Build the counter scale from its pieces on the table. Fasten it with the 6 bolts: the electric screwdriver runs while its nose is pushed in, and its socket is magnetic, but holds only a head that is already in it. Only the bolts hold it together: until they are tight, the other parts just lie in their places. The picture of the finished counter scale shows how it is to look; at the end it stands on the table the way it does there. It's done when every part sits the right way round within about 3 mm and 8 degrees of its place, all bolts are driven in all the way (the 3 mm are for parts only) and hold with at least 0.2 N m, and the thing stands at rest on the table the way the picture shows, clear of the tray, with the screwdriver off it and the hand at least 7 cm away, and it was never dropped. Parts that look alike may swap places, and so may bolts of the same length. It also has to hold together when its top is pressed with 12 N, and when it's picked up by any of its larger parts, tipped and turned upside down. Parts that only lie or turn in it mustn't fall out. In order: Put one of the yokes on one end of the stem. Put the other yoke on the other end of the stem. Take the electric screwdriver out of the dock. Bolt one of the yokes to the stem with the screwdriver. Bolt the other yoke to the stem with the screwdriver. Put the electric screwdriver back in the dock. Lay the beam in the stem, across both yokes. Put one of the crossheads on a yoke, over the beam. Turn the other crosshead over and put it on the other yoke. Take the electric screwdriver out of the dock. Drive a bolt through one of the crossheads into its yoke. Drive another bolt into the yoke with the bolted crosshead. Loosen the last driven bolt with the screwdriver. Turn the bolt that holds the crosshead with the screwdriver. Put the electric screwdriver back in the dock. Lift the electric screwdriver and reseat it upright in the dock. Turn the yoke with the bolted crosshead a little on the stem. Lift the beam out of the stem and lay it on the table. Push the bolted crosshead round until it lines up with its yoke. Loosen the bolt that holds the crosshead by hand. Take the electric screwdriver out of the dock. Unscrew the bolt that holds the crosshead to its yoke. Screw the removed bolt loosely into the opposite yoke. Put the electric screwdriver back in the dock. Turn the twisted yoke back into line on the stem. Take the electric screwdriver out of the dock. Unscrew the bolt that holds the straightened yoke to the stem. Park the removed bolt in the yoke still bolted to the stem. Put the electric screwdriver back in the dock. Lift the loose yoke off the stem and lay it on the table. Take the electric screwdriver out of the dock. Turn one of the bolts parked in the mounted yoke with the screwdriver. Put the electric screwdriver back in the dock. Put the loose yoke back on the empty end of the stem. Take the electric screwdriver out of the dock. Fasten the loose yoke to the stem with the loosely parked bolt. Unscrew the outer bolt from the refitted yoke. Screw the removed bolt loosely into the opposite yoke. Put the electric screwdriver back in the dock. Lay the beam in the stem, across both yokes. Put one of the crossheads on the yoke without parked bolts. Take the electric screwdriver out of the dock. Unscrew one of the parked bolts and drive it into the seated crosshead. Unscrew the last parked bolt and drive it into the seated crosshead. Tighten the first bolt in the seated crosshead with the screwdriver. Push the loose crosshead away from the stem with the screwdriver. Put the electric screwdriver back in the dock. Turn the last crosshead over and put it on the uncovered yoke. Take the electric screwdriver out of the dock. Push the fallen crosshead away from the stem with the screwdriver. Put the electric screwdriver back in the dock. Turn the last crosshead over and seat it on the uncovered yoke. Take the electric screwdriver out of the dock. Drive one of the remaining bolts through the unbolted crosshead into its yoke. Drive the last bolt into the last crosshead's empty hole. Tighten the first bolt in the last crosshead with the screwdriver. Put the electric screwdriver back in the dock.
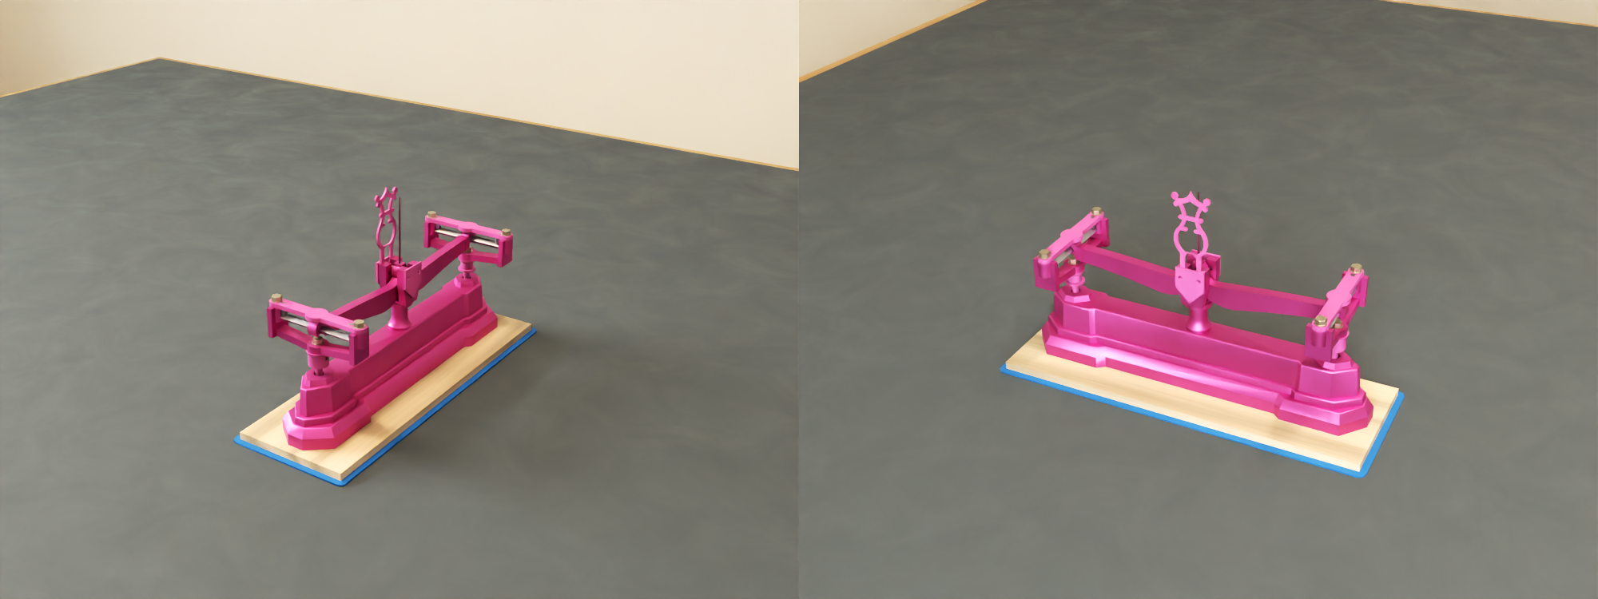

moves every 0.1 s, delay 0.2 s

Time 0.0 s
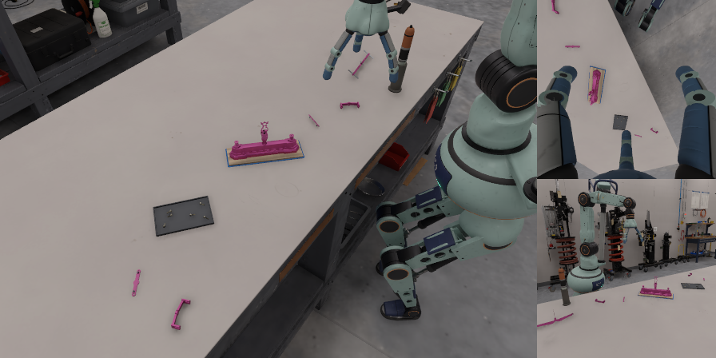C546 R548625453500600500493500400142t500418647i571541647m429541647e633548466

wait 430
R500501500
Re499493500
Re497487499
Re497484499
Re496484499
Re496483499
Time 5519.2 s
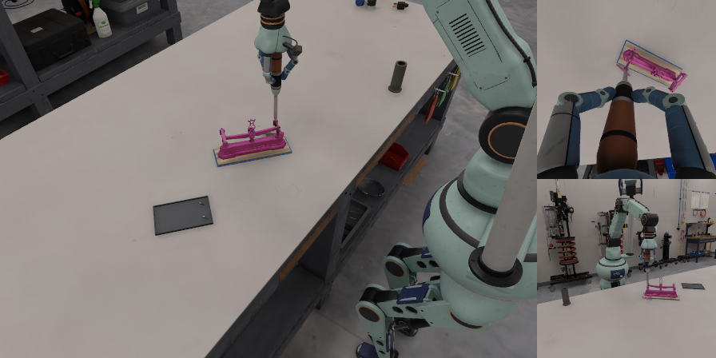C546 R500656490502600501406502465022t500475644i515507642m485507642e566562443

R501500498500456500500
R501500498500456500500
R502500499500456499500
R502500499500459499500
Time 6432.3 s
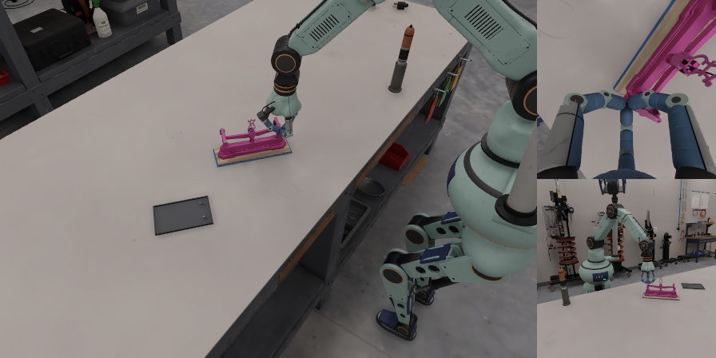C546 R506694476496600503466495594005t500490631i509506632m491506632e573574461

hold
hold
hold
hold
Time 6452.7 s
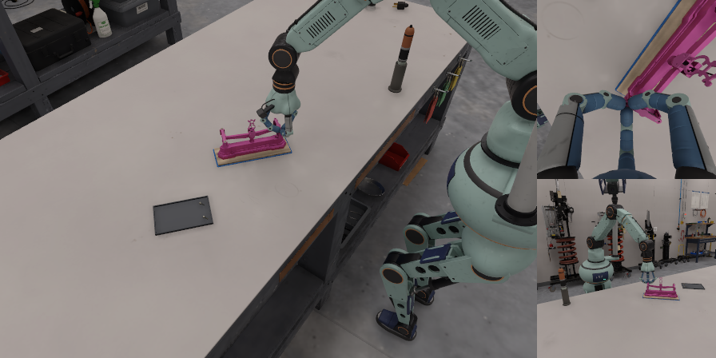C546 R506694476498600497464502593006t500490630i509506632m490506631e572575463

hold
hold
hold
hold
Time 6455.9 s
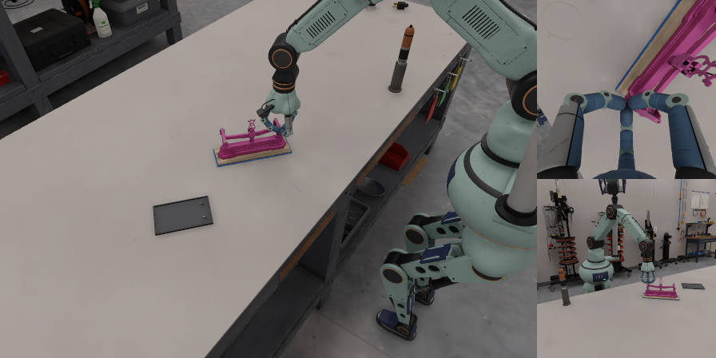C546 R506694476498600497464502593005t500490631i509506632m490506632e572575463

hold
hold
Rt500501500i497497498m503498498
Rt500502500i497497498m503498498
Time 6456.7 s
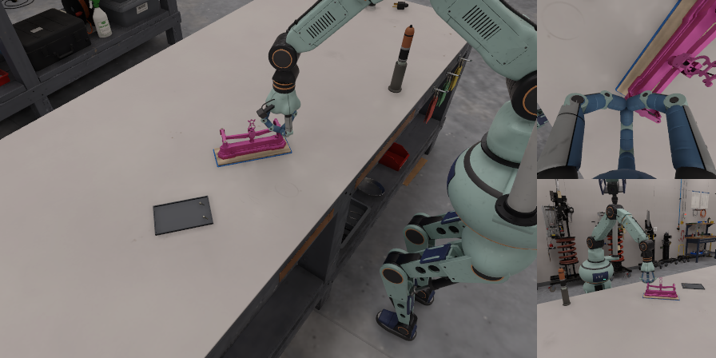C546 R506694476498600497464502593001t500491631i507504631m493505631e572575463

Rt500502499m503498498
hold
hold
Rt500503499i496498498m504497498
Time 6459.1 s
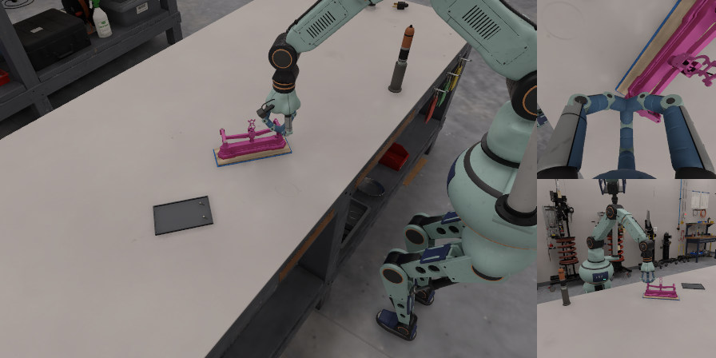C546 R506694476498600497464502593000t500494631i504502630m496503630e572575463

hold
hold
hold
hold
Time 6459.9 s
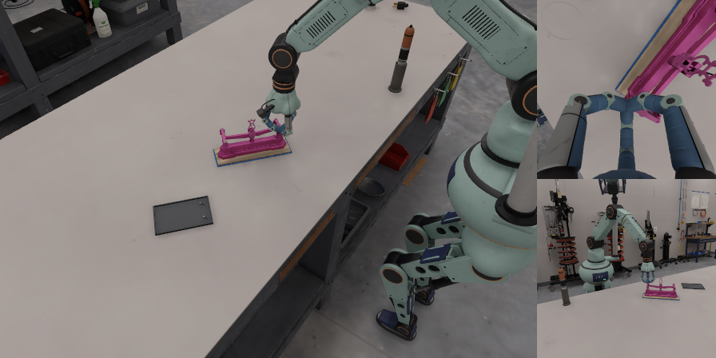C546 R506694476498600497464502593000t500494631i504503630m495504630e572575463

hold
hold
Rm508494495
Ri494497496
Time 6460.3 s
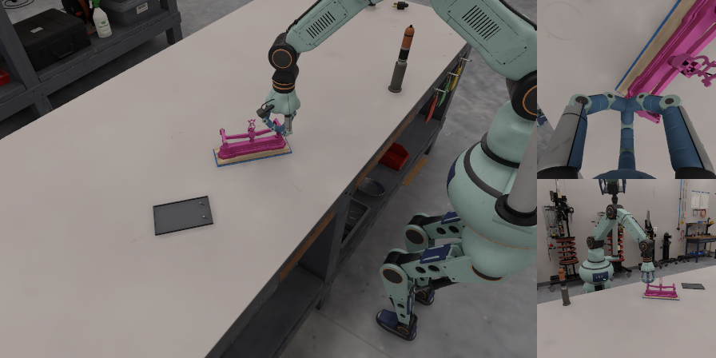C546 R506694476498600497464502593000t500495631i503502630m494504631e572575463

hold
Rm509494495
Rt500506497m509494494
hold
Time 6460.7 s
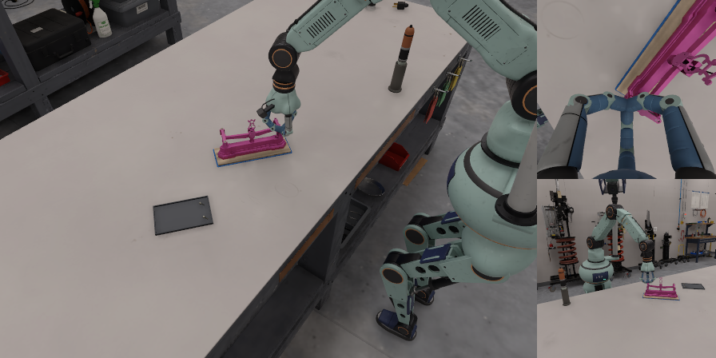C546 R506694476498600497464502593000t500494631i503502631m495503631e572575463

hold
hold
Ri493495495
hold
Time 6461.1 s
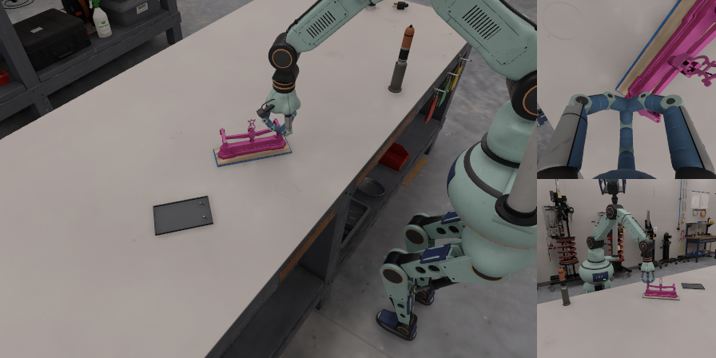C546 R506694476498600497464502593000t500495631i504503631m494503631e572575463

hold
hold
hold
hold
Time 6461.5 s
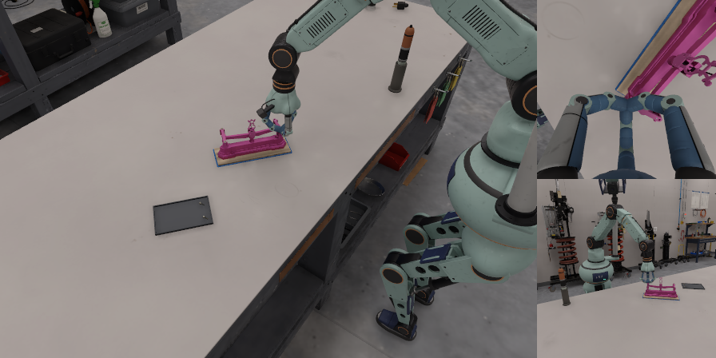C546 R506694476498600497464502593000t500495631i504504631m494503631e572575463

hold
hold
hold
hold
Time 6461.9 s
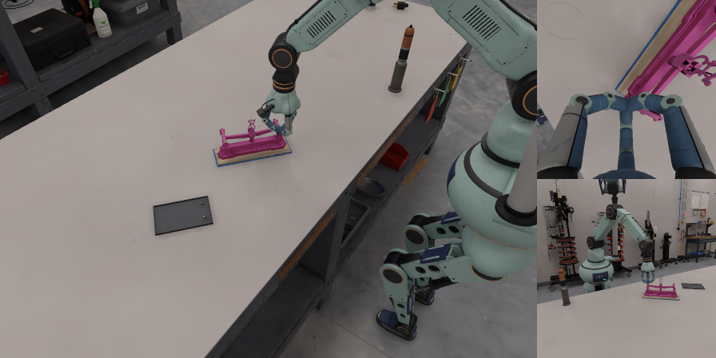C546 R506694476498600497464502593000t500495631i504503631m494503631e572575463

hold
hold
hold
hold
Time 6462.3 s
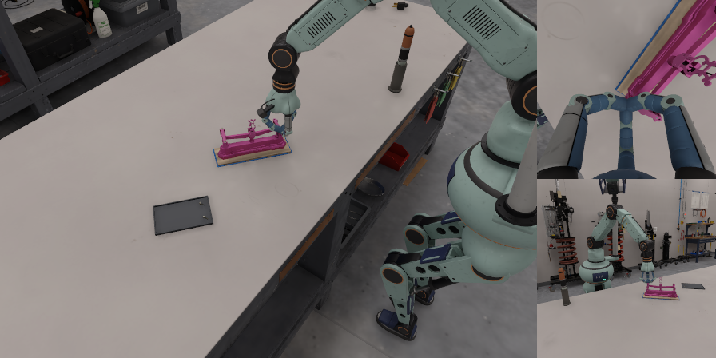C546 R506694476498600497464502593000t500495631i504503631m494503631e572575463

hold
hold
hold
hold
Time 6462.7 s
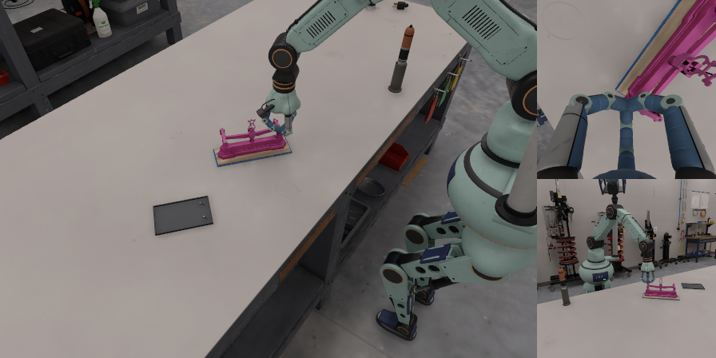C546 R506694476498600497464502593000t500495631i504503631m494503631e572575463

hold
hold
hold
hold
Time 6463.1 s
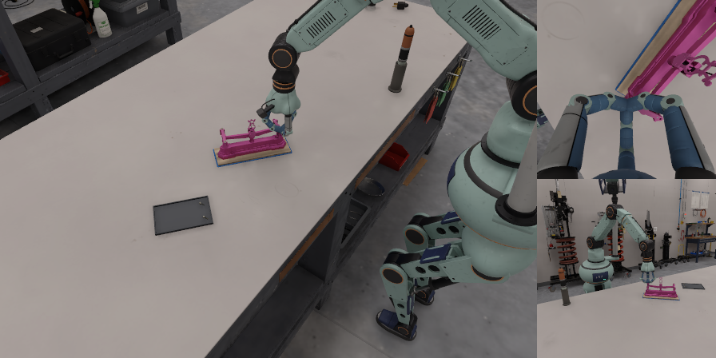C546 R506694476498600497464502593000t500495631i504503631m495503631e572575463

hold
hold
hold
hold
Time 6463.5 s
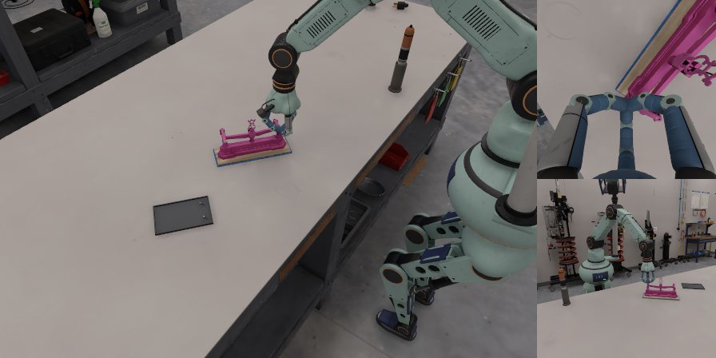C546 R506694476498600497464502593000t500495631i504503631m494503631e572575463

hold
hold
hold
hold
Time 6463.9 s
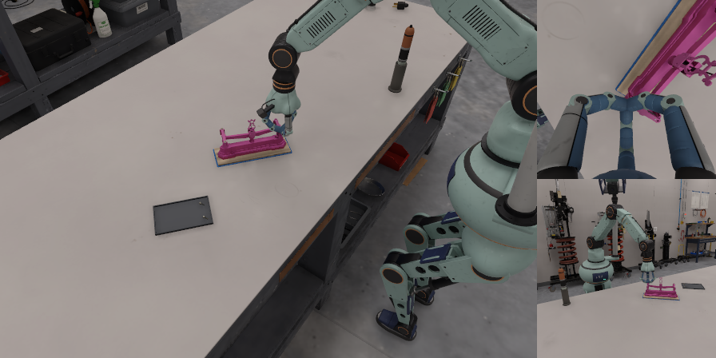C546 R506694476498600497464502593000t500495631i505503631m494503631e572575463

hold
hold
hold
hold
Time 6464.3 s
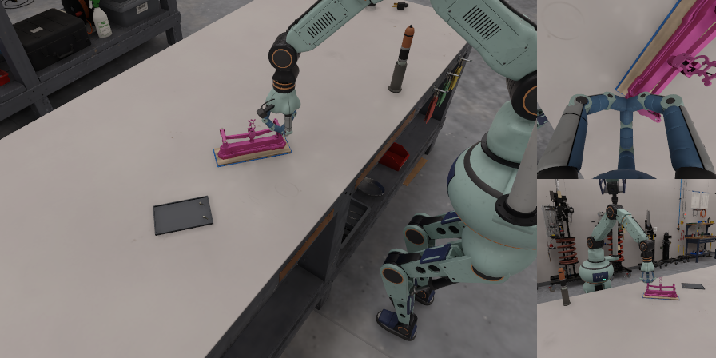C546 R506694476498600497464502593000t500495631i504503631m494503631e572575463

hold
hold
hold
hold
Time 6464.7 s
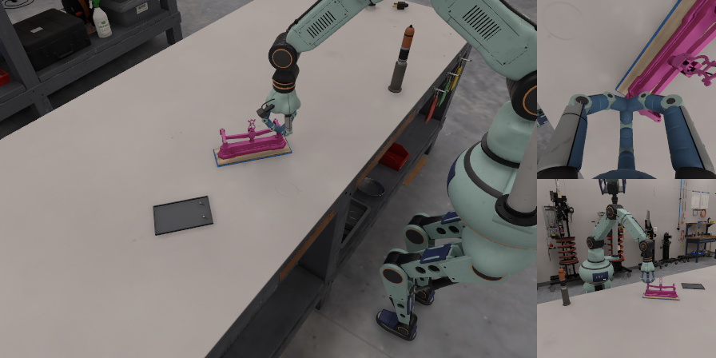C546 R506694476498600497464502593000t500495631i505503631m494503631e572575463

hold
hold
hold
hold
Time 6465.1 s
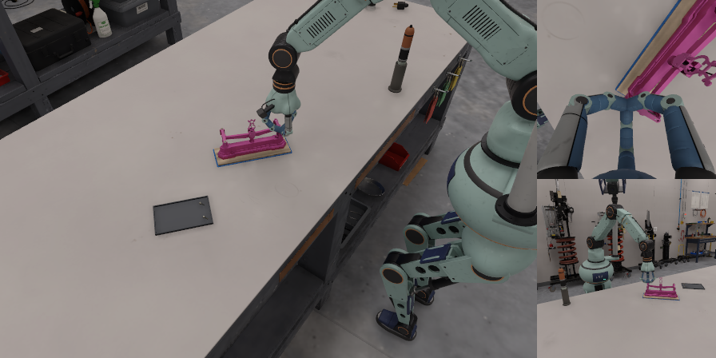C546 R506694476498600497464502593000t500495631i505503631m494503631e572575463

hold
hold
hold
hold
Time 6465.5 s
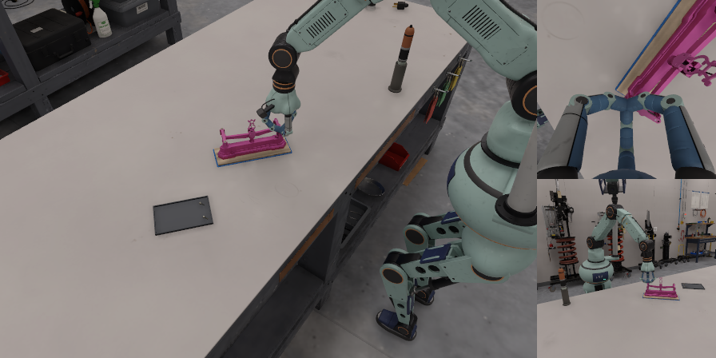C546 R506694476498600497464502593000t500495631i504503631m495503631e572575463

hold
hold
hold
hold
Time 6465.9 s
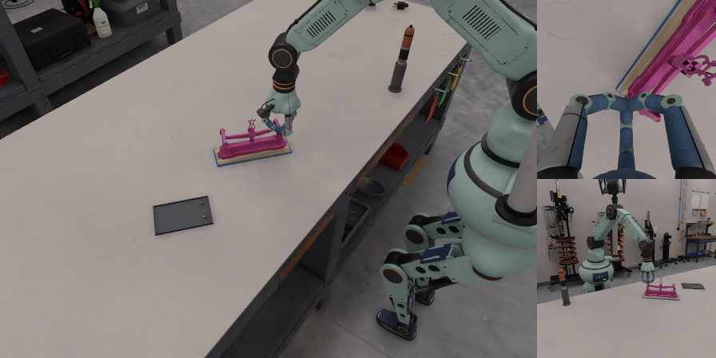C546 R506694476498600497464502593000t500495631i504503631m495503631e572575463

hold
hold
hold
hold
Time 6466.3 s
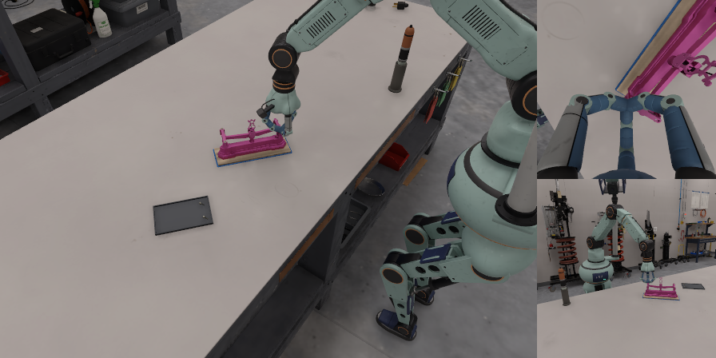C546 R506694476498600497464502593000t500495631i505504631m494503631e572575463

hold
hold
hold
hold
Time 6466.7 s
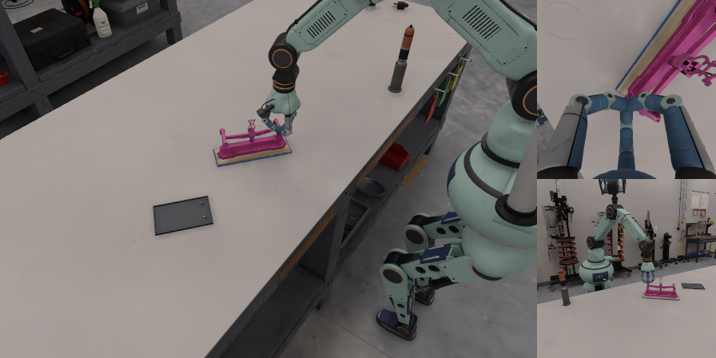C546 R506694476498600497464502593000t500495631i504503631m494503631e572575463

hold
hold
Rt500506496
Ri492495494
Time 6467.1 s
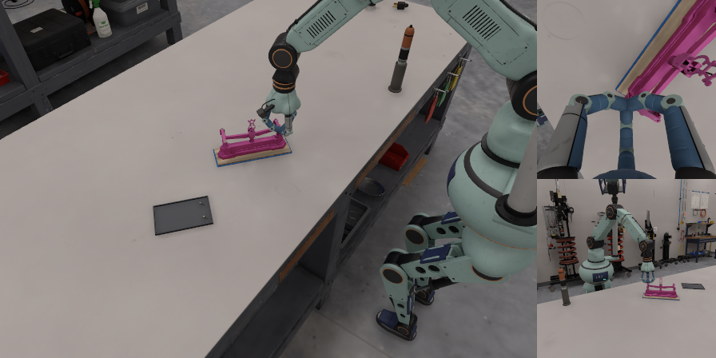C546 R506694476498600497464502593000t500494632i505503631m494503631e572575463

hold
hold
hold
hold
